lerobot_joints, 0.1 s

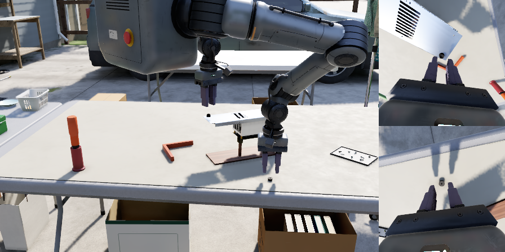R joints 77 42 -124 112 -53 -24 111, 327 -218 45, 0 0 -100, -70 71 0, 31. L joints 99 16 -112 130 -70 -6 -68, 287 63 225, 0 0 -100, -100 0 0, 24. Torso joints 488. Base. Camera -580 -965 642, 56 75 -36, 79 -61 -2
{"right_j1.pos": 77.3, "right_j2.pos": 41.6, "right_j3.pos": -124.0, "right_j4.pos": 112.3, "right_j5.pos": -53.0, "right_j6.pos": -24.0, "right_j7.pos": 110.7, "right_grip.pos": 33, "left_j1.pos": 99.2, "left_j2.pos": 16.2, "left_j3.pos": -111.8, "left_j4.pos": 130.3, "left_j5.pos": -69.7, "left_j6.pos": -5.7, "left_j7.pos": -68.5, "left_grip.pos": 26, "t1.pos": 488.4, "forward.pos": 0.0, "left.pos": 0.0, "turn_left.pos": 0.0}

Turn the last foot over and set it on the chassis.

{"right_j1.pos": 76.4, "right_j2.pos": 41.2, "right_j3.pos": -124.9, "right_j4.pos": 110.9, "right_j5.pos": -51.2, "right_j6.pos": -24.3, "right_j7.pos": 109.6, "right_grip.pos": 35, "left_j1.pos": 99.5, "left_j2.pos": 16.3, "left_j3.pos": -111.5, "left_j4.pos": 130.5, "left_j5.pos": -69.9, "left_j6.pos": -5.2, "left_j7.pos": -68.3, "left_grip.pos": 26, "t1.pos": 485.4, "forward.pos": 0.0, "left.pos": 0.1, "turn_left.pos": 0.0}
